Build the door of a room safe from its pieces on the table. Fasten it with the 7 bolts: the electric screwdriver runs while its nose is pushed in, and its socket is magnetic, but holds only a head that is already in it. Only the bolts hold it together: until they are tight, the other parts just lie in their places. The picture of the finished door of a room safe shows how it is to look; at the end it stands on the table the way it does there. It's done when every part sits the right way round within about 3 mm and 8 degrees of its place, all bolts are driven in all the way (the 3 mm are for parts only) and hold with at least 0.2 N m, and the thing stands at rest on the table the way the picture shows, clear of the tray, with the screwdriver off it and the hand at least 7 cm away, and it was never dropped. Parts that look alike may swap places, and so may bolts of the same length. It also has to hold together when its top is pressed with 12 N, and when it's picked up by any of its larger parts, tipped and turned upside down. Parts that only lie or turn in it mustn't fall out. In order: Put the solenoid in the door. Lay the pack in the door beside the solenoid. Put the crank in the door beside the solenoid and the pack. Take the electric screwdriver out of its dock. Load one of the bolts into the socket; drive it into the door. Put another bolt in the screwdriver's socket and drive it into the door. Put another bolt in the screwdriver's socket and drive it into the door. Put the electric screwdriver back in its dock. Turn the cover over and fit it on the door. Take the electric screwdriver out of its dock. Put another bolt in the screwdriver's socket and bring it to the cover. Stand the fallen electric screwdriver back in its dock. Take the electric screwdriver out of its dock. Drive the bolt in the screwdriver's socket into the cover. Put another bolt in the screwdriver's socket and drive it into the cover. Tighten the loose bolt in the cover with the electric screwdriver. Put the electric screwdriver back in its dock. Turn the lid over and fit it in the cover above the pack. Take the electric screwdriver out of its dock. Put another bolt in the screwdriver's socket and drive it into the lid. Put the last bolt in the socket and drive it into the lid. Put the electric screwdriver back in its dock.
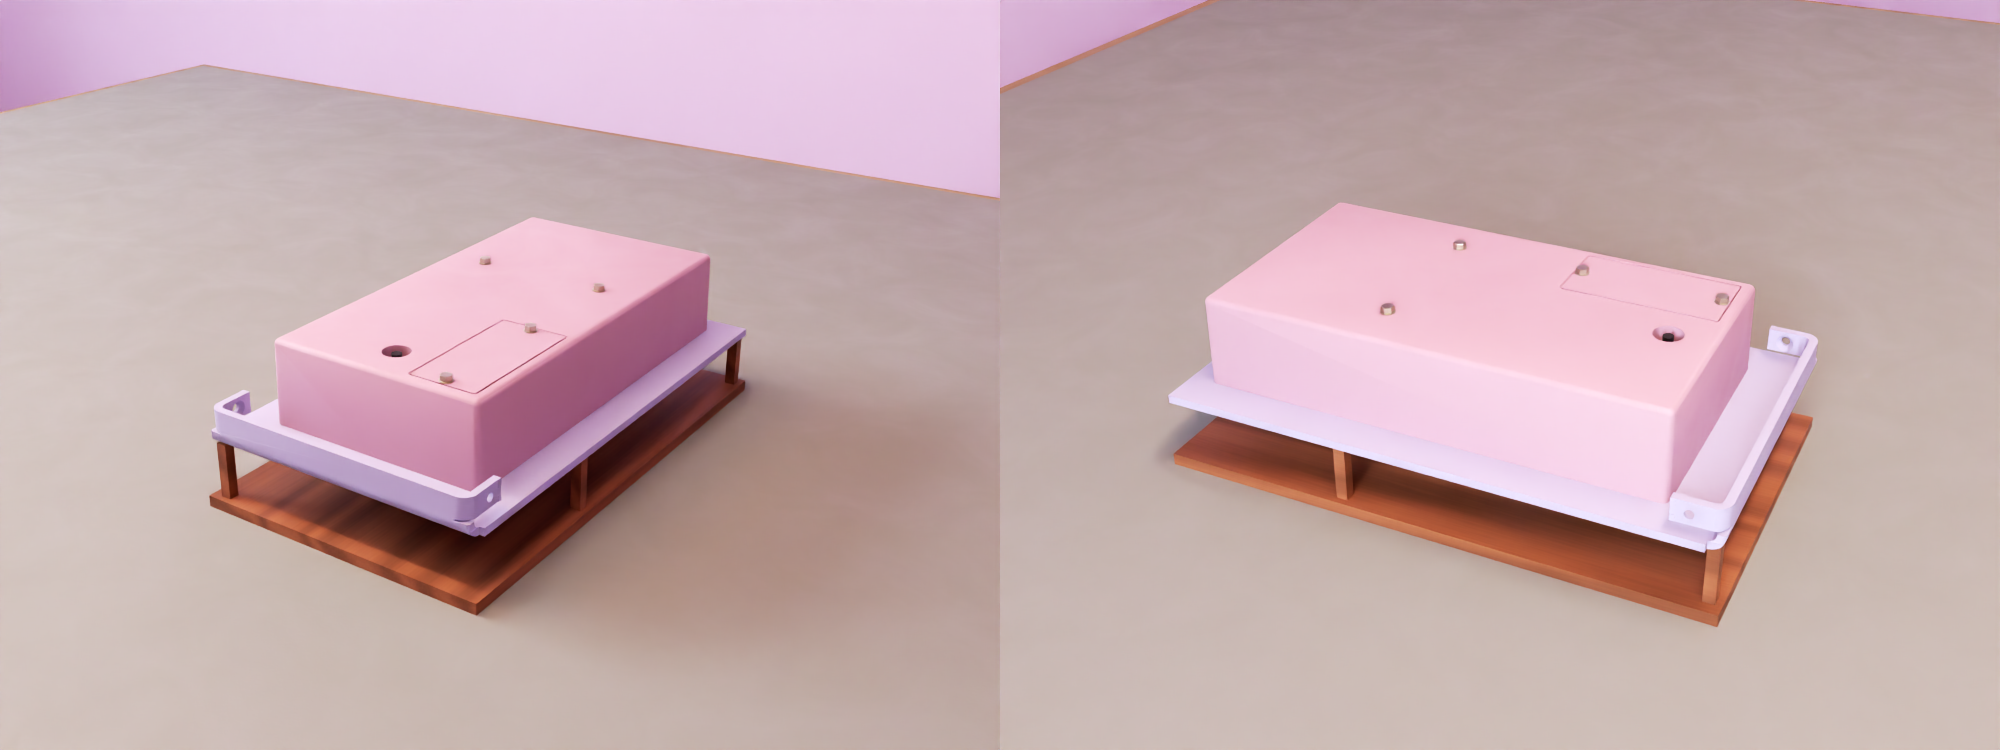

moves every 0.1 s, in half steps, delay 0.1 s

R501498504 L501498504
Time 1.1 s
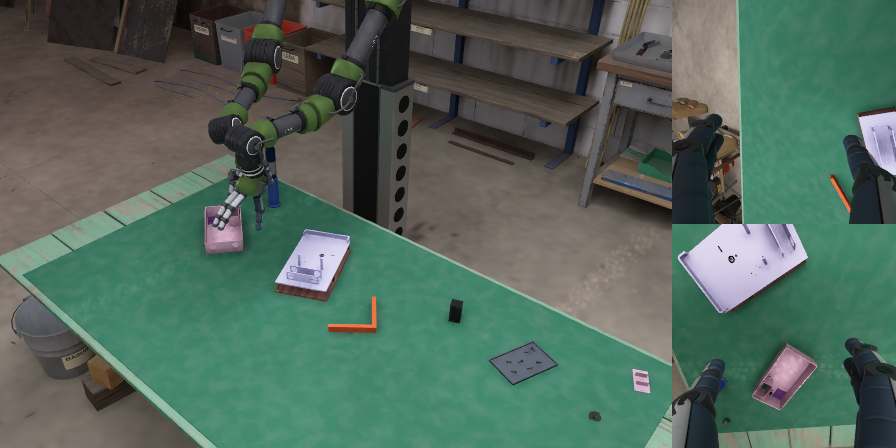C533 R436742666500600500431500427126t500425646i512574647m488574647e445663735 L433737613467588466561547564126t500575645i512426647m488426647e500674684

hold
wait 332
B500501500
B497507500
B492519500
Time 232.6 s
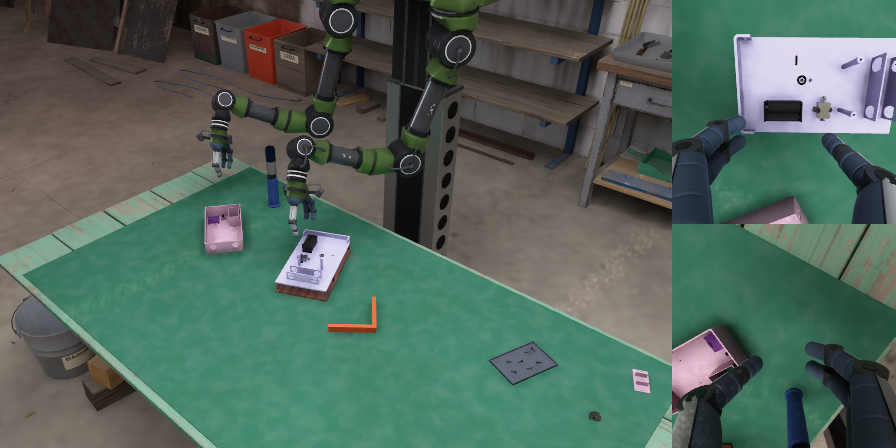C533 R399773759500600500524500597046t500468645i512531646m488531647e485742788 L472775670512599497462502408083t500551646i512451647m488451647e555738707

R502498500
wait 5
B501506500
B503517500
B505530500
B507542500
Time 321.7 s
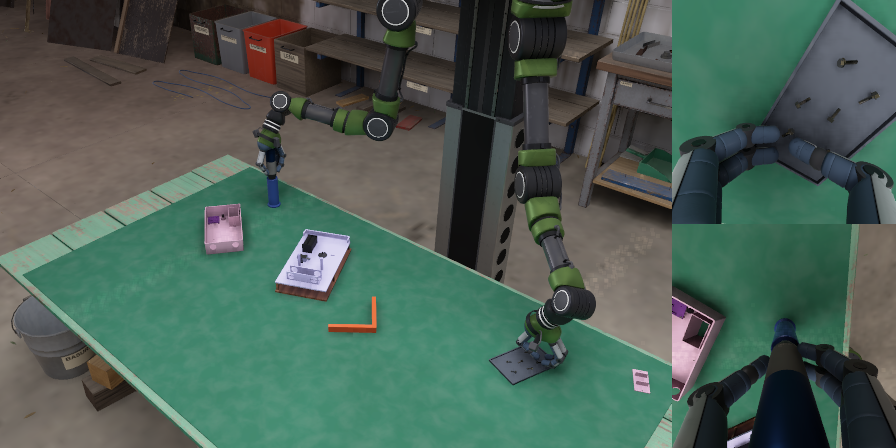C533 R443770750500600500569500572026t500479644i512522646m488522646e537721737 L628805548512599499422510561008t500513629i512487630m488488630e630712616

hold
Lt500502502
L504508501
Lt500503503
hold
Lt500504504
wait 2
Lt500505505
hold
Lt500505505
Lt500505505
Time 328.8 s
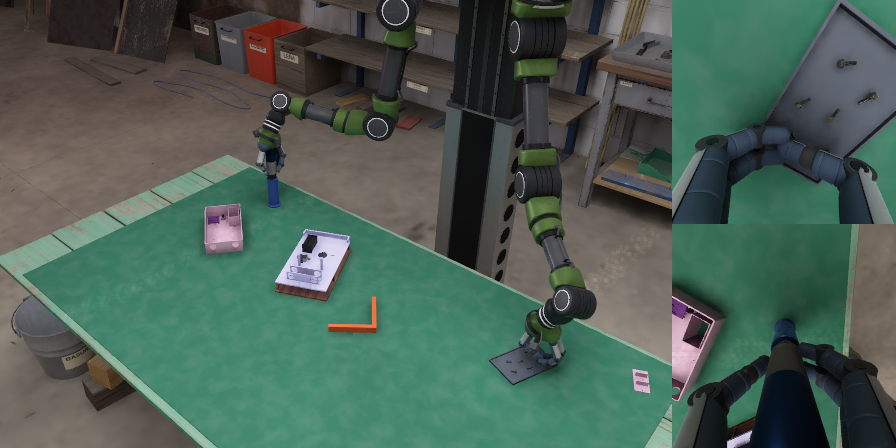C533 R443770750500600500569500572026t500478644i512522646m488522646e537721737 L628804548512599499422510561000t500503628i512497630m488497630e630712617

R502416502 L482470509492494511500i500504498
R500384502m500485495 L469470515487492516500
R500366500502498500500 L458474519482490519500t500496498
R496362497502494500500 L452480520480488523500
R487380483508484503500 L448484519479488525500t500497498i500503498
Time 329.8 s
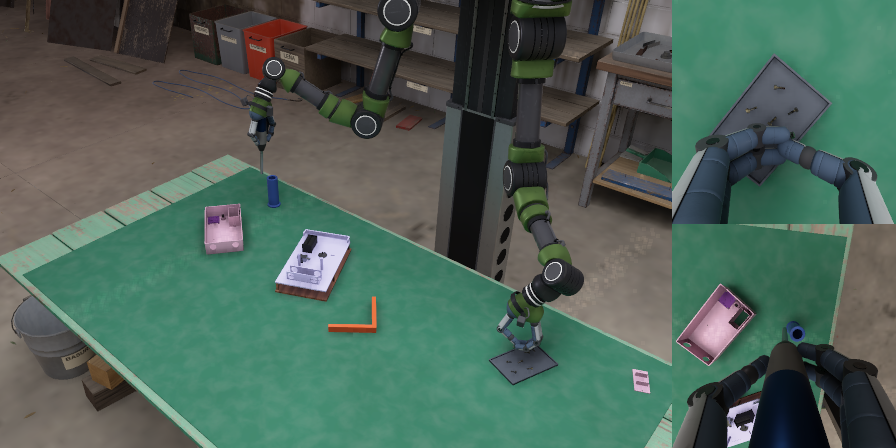C533 R433736740490599511547495588026t500478644i512522646m488522646e525719738 L609797554487596476412500547000t500503628i512497630m488496630e629720641

R440486426519454518500 L445492523477488524500
R438490426519454518500 L445492523477488524500
R438492426519454518500 L445494523477488524500
R438494426517454517500 L446494521479488525500
R440494426517454517500 L446494521479486525500
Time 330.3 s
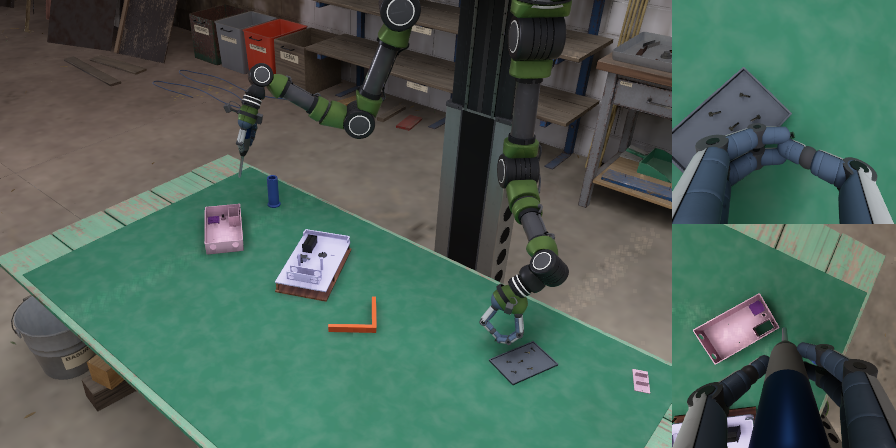C533 R422735727475595518522487597026t500479644i512522646m488522646e518716734 L599795558476589462409493541000t500503628i512497630m488496630e628721654

R440496426517454517500 L446494521479486525500
R442496427517454517500 L445494523479486525500
R442498427517454517500 L447494523479488525500
R446496425515452517500 L445492525479488525500
R448498426515452517500 L445492523477488524500
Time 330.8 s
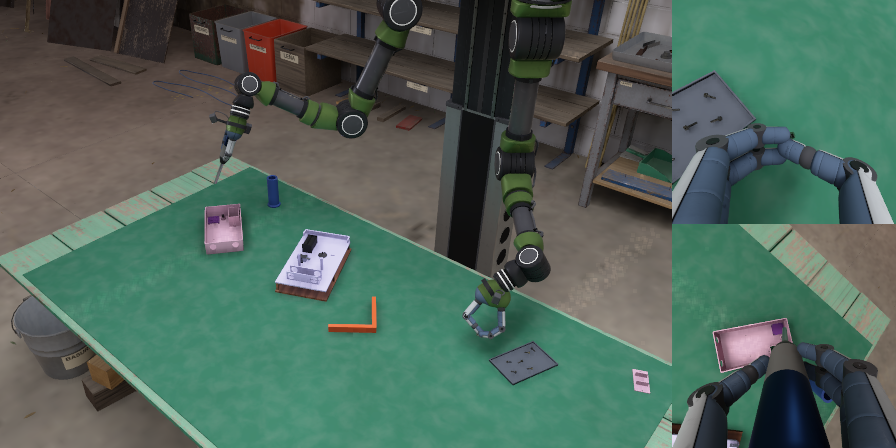C533 R408735711457589519491475596026t500478644i512522646m488521646e510714729 L586794562466577447408482534000t500503628i512497630m488496630e628721664

R452496425515452517500 L443492522477488524500
R453498421515454519500 L445494523479488525500
R458498415515454519500 L445494523479488525500
R463500412513454519500 L447496523479486525500
R471500412513452517500 L447496521479488525500
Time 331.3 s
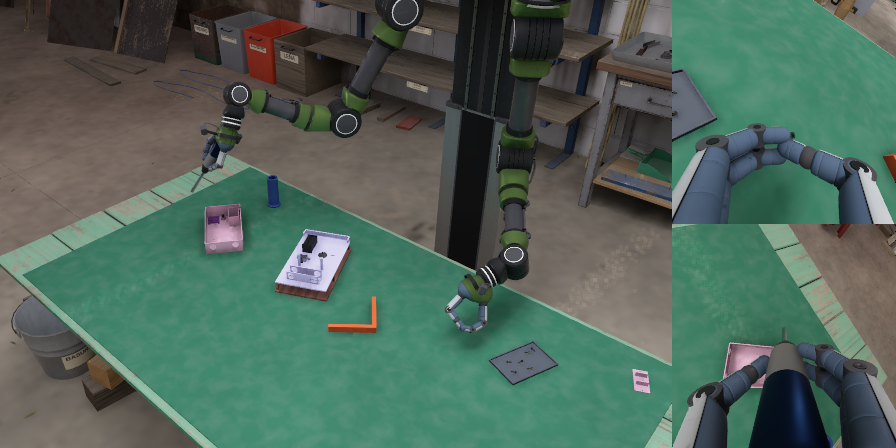C533 R399736696444582513468464588026t500478644i512522646m488521646e505710724 L576792565460564435408473530000t500503628i512497630m488496630e631720671

R481500413513452517500 L450496520480488523500
R491500411513452517500 L454496518482488521500
R500502409513452519500 L456498517482490519500
R509502406513452519500 L461500515484490520500
R517502405511452518500 L461500513485492518500
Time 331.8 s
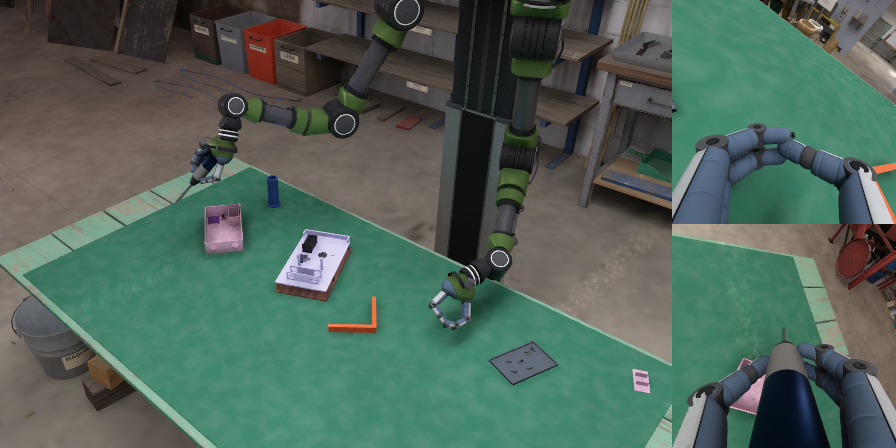C533 R396737676432573498445450567026t500478644i512522646m488521646e504709718 L565791568457548423411463526000t500503628i512497630m488496630e633720671

R526504409511452516500 L463498512485492518500
R531504414511452516500 L464498510487492516500
R537506415511452516500 L466498508487492516500
R539508416511452516500 L467498504489492514500
R541508416511452516500 L471502501490494512500
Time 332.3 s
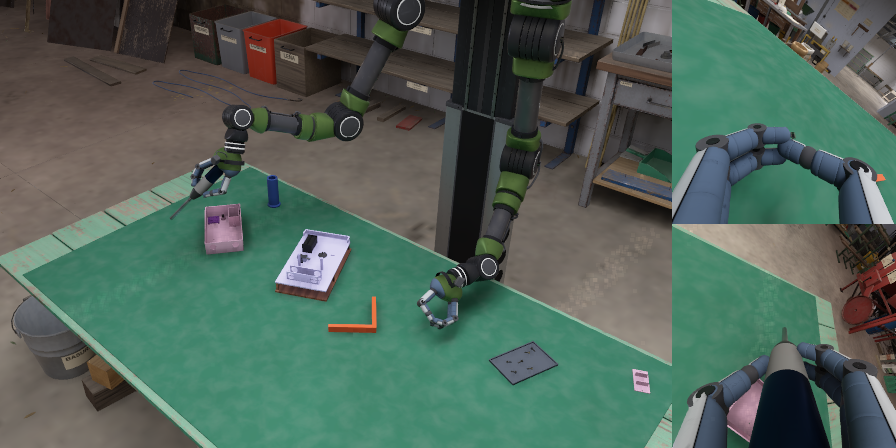C533 R401738661427566482434440546026t500478644i512522646m488521646e507710714 L558791570457538418413457525000t500503628i512497630m488496630e633721666

R541508418511452518500 L476504498492494511500
R541508418509452518500 L481504493493496507500
R543508418509452516500 L486504487
R543508418509450516500
R541506418509452516500
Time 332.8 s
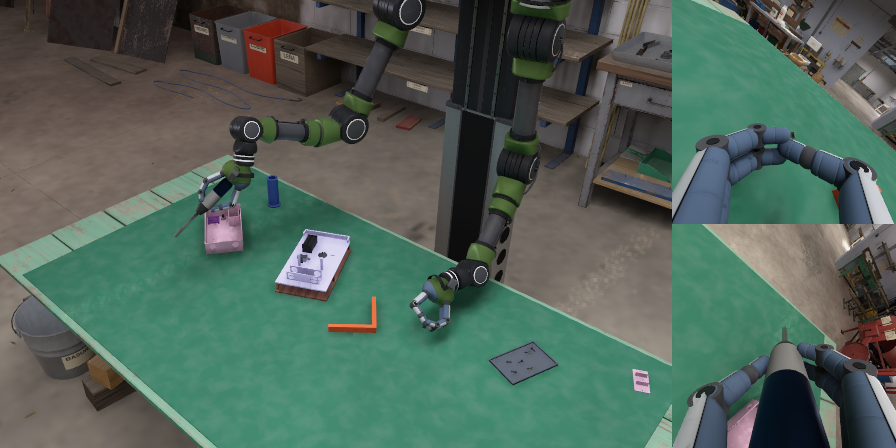C533 R409741644429560463431430519026t500478644i512522646m488521646e510710711 L554792568458532415415454525000t500503628i512497630m488496630e630721661

R532502437508462514500
R521500461505476509500
R511496484
hold
hold
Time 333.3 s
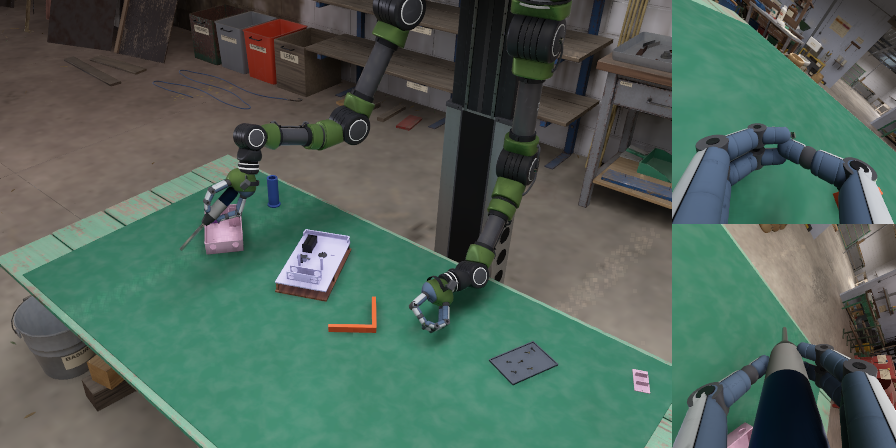C533 R413741635433557453434425504026t500478644i512522646m488521646e510710709 L554792568458532415415454525000t500503628i512497630m488496630e630721660

hold
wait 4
R511498486502490502500 L502498500
R523500463505476507500 L502498498
R535504441508462514500
R541506428507454516500
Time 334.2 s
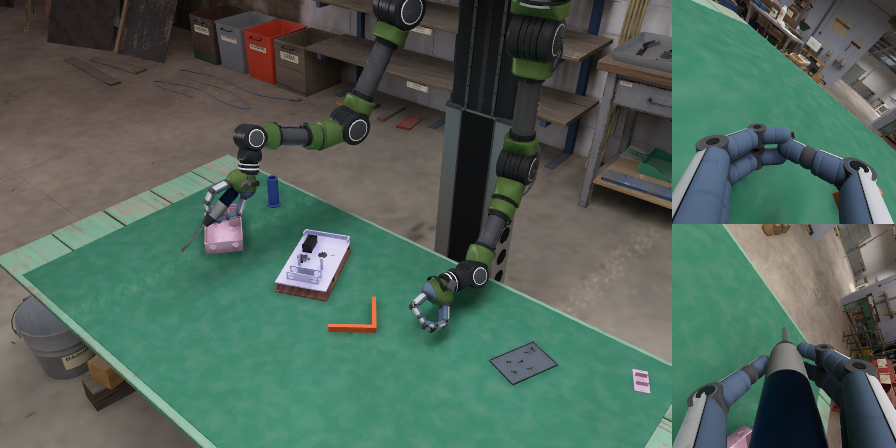C533 R414741632435557449435424499026t500478644i512522646m488521646e510709708 L554792568458532415415454525000t500503628i512497630m488496630e630721660

R546506425509452516500
R548504423507450516500
R551504428507450516500
R555504431507450516500
R561506434507450516500
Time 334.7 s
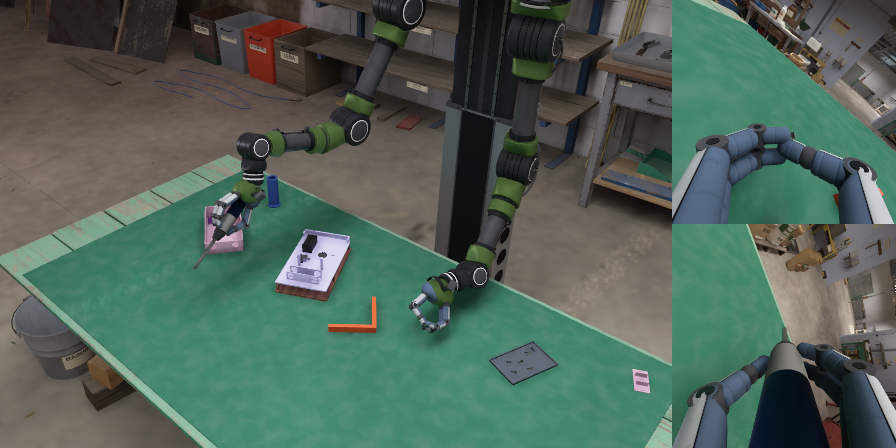C533 R423743616448553433448418475026t500478644i512522646m488521646e510708703 L554792567458532415415454525000t500503628i512497630m488496630e630721660

R564506436507450516500
R568508439507450516500
R569508441507450516500
R573508446507452516500
R574506448507452516500
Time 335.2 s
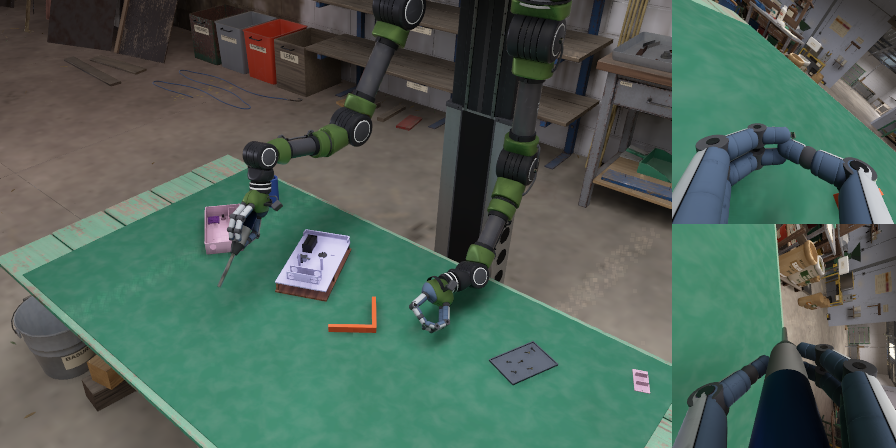C533 R436745604468553421468416457026t500478644i512522646m488521646e512707699 L554792567458532415415454525000t500503628i512497630m488496630e630721660

R575504454505452515500
R579506457505450515500
R580506463506450513500
R581506468508450514500
R582504472507450516500
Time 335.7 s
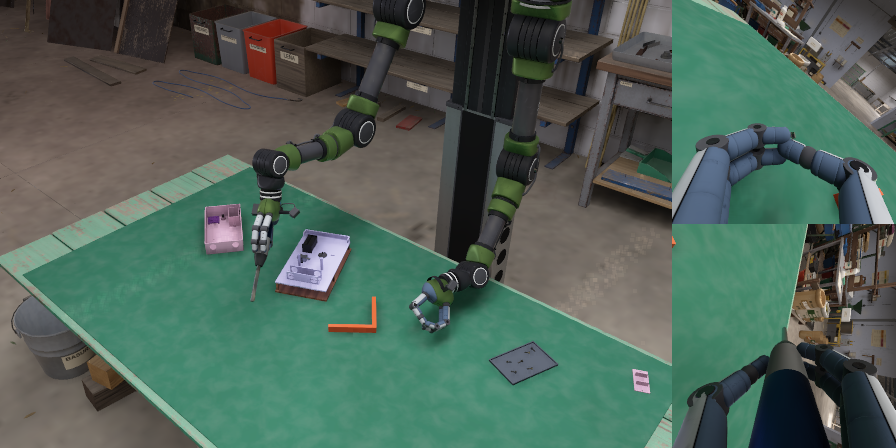C533 R451747594489554416493416447026t500478644i512522646m488521646e514707696 L554792567458532415415454525000t500503628i512497630m488496630e630721660

R584504474505450515500
R588504475505450515500
R587506477506450513500
R587506477506450513500
R585506477506450513500
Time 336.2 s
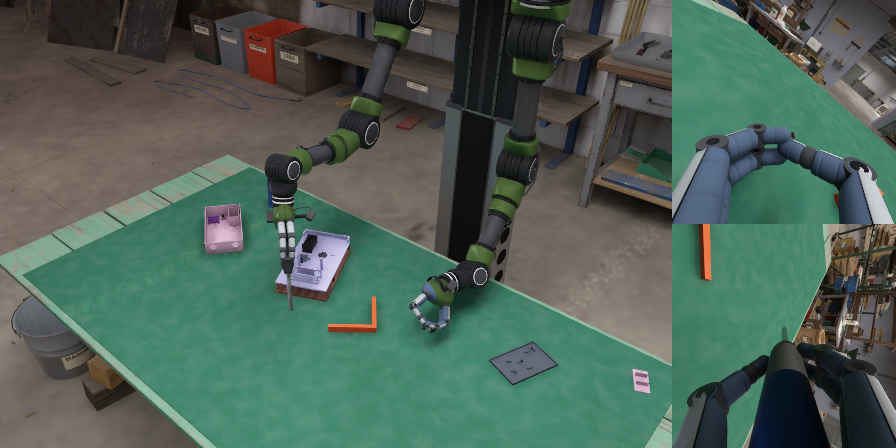C533 R468749589512557419520419445026t500478644i512522646m488521646e518707693 L554792567458532415415454525000t500503628i512497630m488496630e630721660

R586504475506450513500
R586502475505450515500
R588502475505450515500
R589504477504450513500
R589504477504450513500
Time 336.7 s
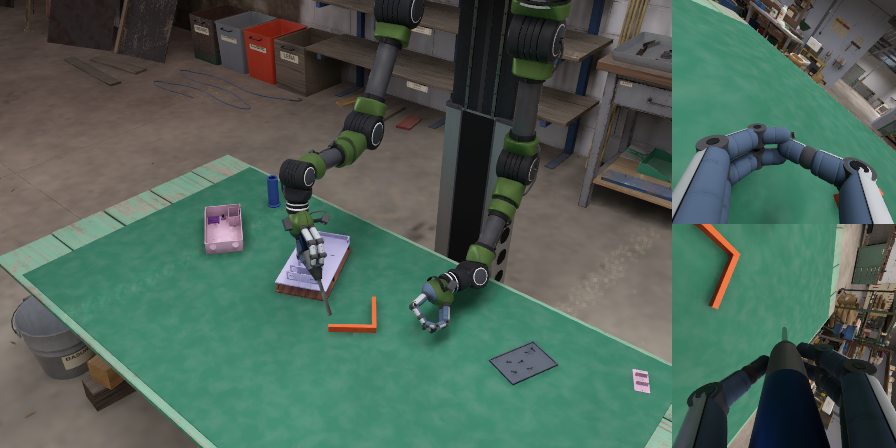C533 R485751584532563429545424454026t500478644i512522646m488521646e521705689 L554792567458532415415454525000t500503628i512497630m488496630e630721660

R589504477504450513500
R587504477505450515500
R588506475506450513500
R588504475506450513500
R590504475504450513500
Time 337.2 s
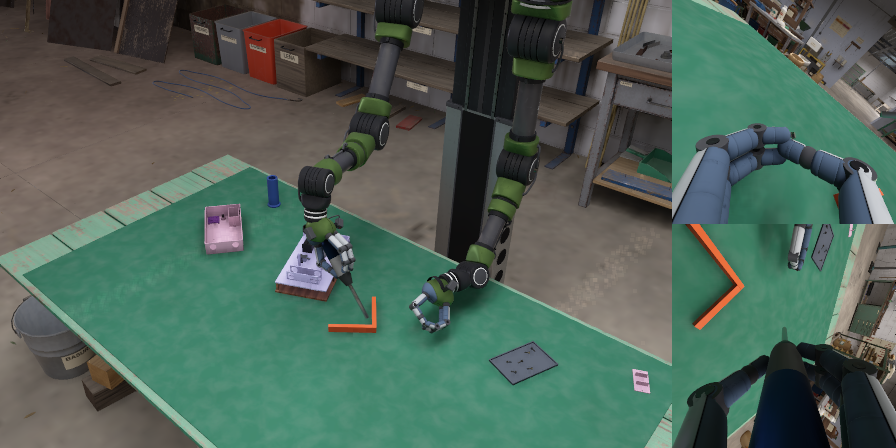C533 R505752578549569447567431472026t500478644i512522646m488521646e525703682 L554792567458532415415454525000t500503628i512497630m488496630e630721660

R589506477504450513500
R587506477504450513500
R583508478504450513500
R579506477504452513500
R570510482504458513500
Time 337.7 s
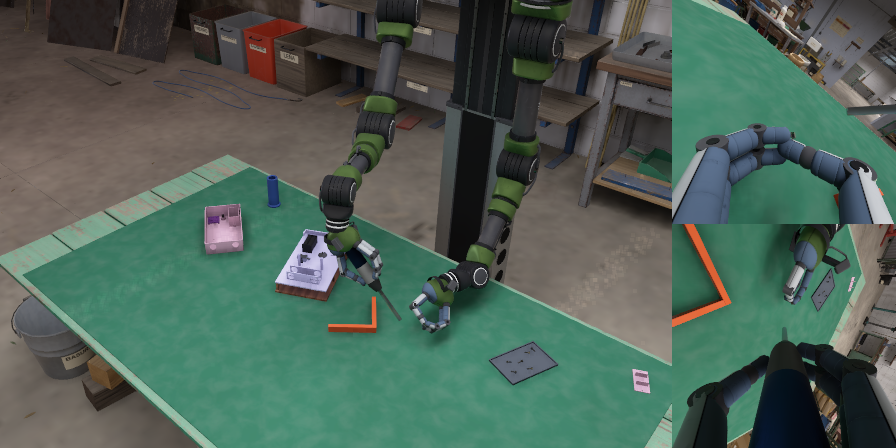C533 R520755574557574465577437493026t500478644i512522646m488521646e529698674 L554792567458532415415454525000t500503628i512497630m488496630e630721660

R560510484502466511500
R547512488503476507500
R534512494501484504500
R521506498502490502500
hold
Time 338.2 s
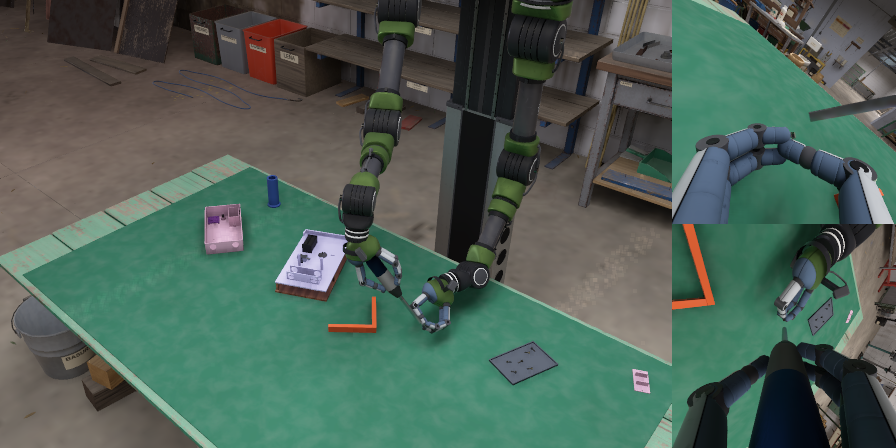C533 R531757571559578479581441507026t500478644i512522646m488521646e533693668 L554792567458532415415454525000t500503628i512497630m488496630e630721660

hold
hold
hold
R500496502
hold
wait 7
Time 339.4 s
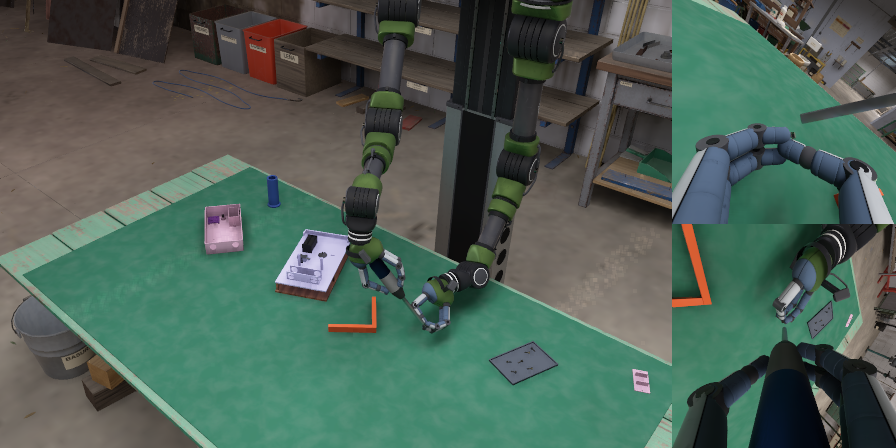C533 R532758571559578480581442509026t500478644i512522646m488521646e533693668 L554792567458532415415454525000t500503628i512497630m488496630e630721660

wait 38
Rm500486496
hold
hold
hold
Rt500519493
hold
hold
hold
hold
hold
hold
hold
hold
hold
hold
hold
hold
hold
hold
hold
hold
hold
hold
hold
hold
hold
hold
Rm500486495
hold
hold
hold
hold
hold
hold
hold
hold
hold
hold
hold
hold
hold
hold
L500496502497502504500
L500494498495506507500
L499494492490510512500
L500494490487514514500
L500496490487514516500
L500494490487514514500
